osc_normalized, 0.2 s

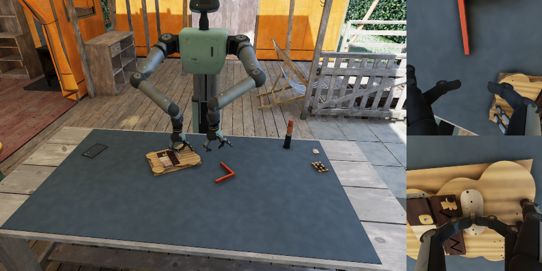R 441 -124 33, 1 -2 -100, -51 86 -2, 2, tips 0 -12 129, 23 88 140, 0 8 130, -23 88 140. L 496 116 99, -4 5 -100, 50 -87 -7, 44, tips 0 32 129, 23 -102 129, 0 -30 131, -23 -102 129. Base. Camera 1803 200 987, -85 -10 -52, -12 99 0

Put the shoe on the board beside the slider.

[-0.005, -0.002, -0.017, 0.000, 0.000, 0.000, 1.00, 0.000, 0.000, 0.000, 0.000, 0.008, -0.003, 0.000, -0.006, 0.000, 0.000, 0.007, -0.002, 0.000, 0.000, 0.000, 0.000, 0.000, 0.000, 0.30, 0.000, 0.000, 0.000, 0.000, 0.000, 0.000, 0.000, 0.000, 0.000, 0.000, 0.000, 0.000, 0.000, 0.000, 0.000]
